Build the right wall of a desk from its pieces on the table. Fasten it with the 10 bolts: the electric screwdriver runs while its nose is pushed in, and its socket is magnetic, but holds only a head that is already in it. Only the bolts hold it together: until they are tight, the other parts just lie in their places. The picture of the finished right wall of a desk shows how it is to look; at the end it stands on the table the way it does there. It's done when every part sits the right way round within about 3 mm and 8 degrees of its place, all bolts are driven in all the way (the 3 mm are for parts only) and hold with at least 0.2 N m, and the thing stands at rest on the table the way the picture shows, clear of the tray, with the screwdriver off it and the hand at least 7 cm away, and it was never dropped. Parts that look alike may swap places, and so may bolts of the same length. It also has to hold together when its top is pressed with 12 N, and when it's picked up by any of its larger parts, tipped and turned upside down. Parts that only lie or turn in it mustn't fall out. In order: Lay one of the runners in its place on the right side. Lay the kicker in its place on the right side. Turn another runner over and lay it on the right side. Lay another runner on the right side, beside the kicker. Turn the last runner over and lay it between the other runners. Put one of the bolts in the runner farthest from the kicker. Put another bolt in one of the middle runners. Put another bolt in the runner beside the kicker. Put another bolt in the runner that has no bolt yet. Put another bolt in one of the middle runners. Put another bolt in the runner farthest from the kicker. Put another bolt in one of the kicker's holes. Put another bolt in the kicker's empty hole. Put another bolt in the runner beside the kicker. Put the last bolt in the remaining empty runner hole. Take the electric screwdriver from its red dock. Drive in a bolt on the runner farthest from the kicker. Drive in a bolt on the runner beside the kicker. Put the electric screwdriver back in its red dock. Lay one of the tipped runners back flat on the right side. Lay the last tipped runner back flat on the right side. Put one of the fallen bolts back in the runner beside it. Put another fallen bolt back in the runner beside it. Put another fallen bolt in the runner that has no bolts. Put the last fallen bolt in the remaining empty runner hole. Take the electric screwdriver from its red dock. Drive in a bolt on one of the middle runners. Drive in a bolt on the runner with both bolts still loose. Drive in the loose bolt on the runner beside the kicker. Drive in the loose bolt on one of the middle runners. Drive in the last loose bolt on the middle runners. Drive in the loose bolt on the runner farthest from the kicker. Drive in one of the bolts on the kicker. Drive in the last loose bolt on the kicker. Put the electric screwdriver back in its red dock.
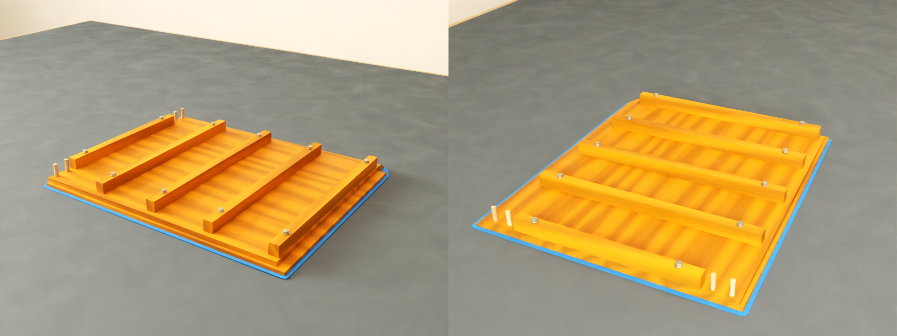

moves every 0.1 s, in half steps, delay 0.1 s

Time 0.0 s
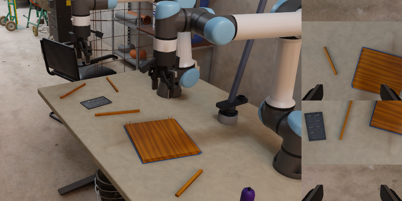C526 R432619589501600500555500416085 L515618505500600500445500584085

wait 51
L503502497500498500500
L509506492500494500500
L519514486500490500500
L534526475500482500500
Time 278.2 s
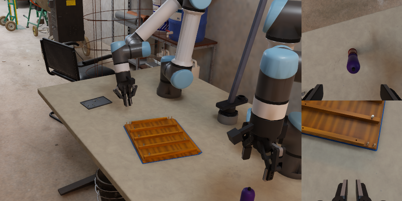C526 R478681617520593468415500447013 L572628416499600500469500595085

R418500565516490509500
R415502567515492511500
R415502567515492511500
R418504565515492511500
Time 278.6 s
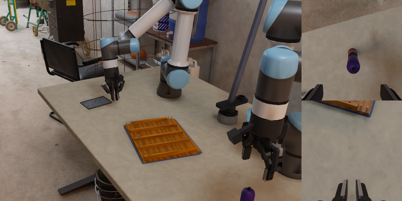C526 R461681631515597479419500441013 L572628416499600500469500595085

R415504564515492511500
R417502566515492511500
R415500567513492512500
R418500567513492512500
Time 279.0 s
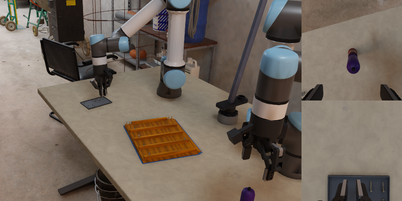C526 R443682645509599489423500436013 L572628416499600500469500595085

R424504565513492512500
R430508560512492511500
R443512548511494509500
R461516532508496506500
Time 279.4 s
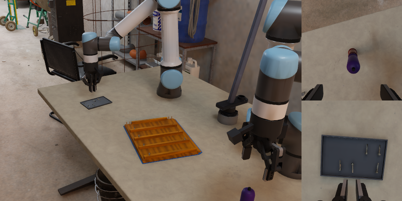C526 R428683659503600497427500432013 L572628416499600500469500595085

R478516514504498504500
R488514505
hold
hold
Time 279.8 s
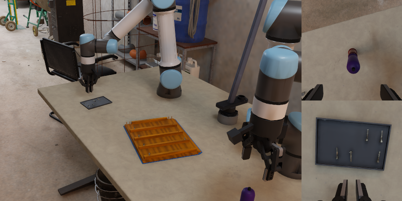C526 R424686662501600499428500431013 L572628416500600500469500595085

hold
R500500500
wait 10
R500500500501500501500
R501502499504500504500
R504504496507500507500
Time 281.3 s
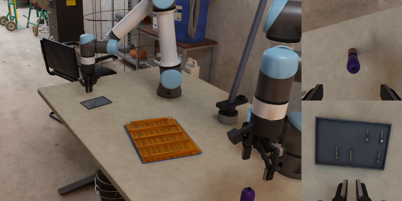C526 R424686662500600500428500431013 L572628416500600500469500595085

R510508491513498512500
R513510488519498518500
R515512484523500523500
R518512484524500524500
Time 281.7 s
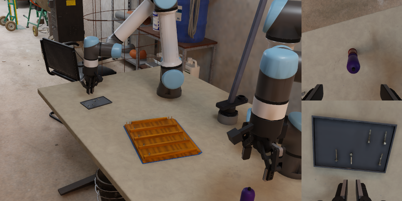C526 R425687660491599509428500430013 L572628416500600500469500595085

R518512484525500526500
R516512485525500526500
R517514483526500523500
R515514484524498524500
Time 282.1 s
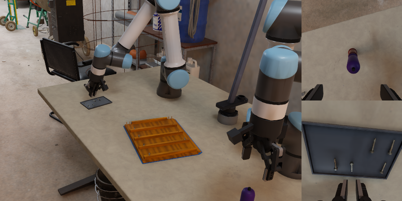C526 R429690657473592527428500430013 L572628416500600500469500595085

R512514487521498521500
R512514489517500517500
R507514493511500512500
R503514497505500506500
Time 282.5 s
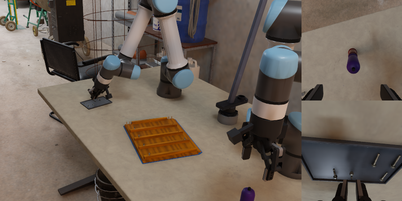C526 R432692654460582541429500430013 L572628416500600500469500595085

R501512499
R500508497
R500506500
hold
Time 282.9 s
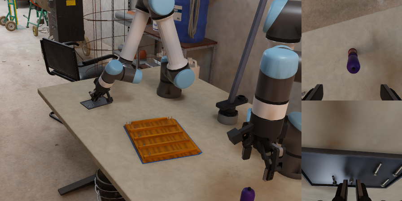C526 R432695653458580543429500430013 L572628416500600500469500595085

hold
R500502500500500500493
R500502500500500500493
R500502500500500500493
hold
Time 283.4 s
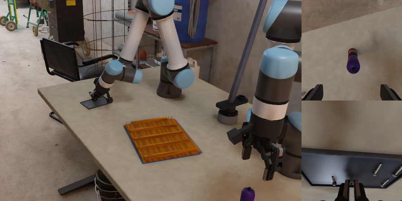C526 R432695653458580543429500430006 L572628416500600500469500595085

hold
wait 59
R500496500
R500486500
R501472501
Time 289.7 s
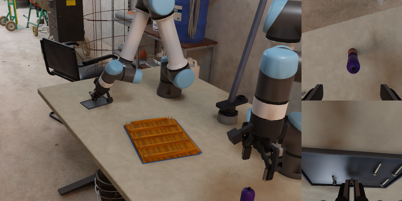C526 R432694653458580543429500430006 L572628416500600500469500595085

R504460499499498499500
R513456488497492497500
R523460477495486494500
R532472466494480490500
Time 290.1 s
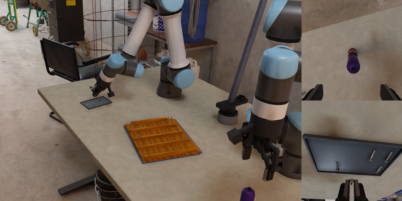C526 R434686652457581540432500427006 L572628416500600500469500595085

R541484456491474487500
R548492449490470485500
R553496448490468485500
R553496445491466484500
